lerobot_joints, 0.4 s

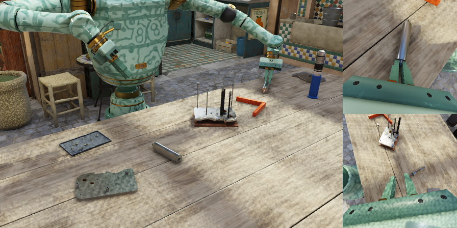R joints 85 77 -83 127 101 -54 -23, 457 -230 226, 38 52 -77, 92 -17 34, 24. L joints 38 73 -60 47 159 -77 -87, 400 595 19, 30 -48 -82, -84 -54 0, 8. Torso joints 307. Base. Camera 1383 -704 553, -74 53 -42, 58 82 0
{"right_j1.pos": 84.8, "right_j2.pos": 76.8, "right_j3.pos": -83.3, "right_j4.pos": 126.7, "right_j5.pos": 101.3, "right_j6.pos": -54.3, "right_j7.pos": -23.0, "right_grip.pos": 22, "left_j1.pos": 38.4, "left_j2.pos": 73.1, "left_j3.pos": -59.5, "left_j4.pos": 46.7, "left_j5.pos": 159.0, "left_j6.pos": -77.4, "left_j7.pos": -86.8, "left_grip.pos": 7, "t1.pos": 306.6, "forward.pos": 0.0, "left.pos": 0.0, "turn_left.pos": 0.0}

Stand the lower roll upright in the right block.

{"right_j1.pos": 84.9, "right_j2.pos": 76.9, "right_j3.pos": -83.2, "right_j4.pos": 126.8, "right_j5.pos": 101.5, "right_j6.pos": -54.5, "right_j7.pos": -23.0, "right_grip.pos": 22, "left_j1.pos": 42.8, "left_j2.pos": 80.8, "left_j3.pos": -61.3, "left_j4.pos": 64.7, "left_j5.pos": 139.5, "left_j6.pos": -70.6, "left_j7.pos": -69.3, "left_grip.pos": 0, "t1.pos": 305.6, "forward.pos": 0.0, "left.pos": 0.1, "turn_left.pos": 0.0}
